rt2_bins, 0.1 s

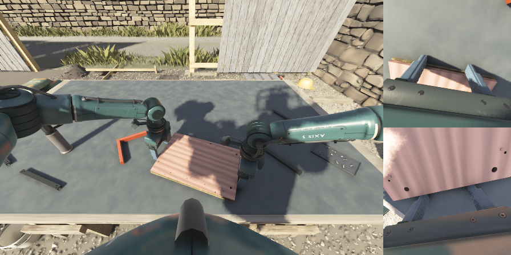R 381 -183 15, 0 -2 -100, 94 -35 0, 80. L 496 129 15, 1 2 -100, 94 -34 0, 80. Base. Head 0 43. Camera 112 0 498, 73 0 -68, 0 -100 0

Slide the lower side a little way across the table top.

0 127 128 128 128 128 128 70 127 128 128 128 128 128 70 128 128 128 128 128
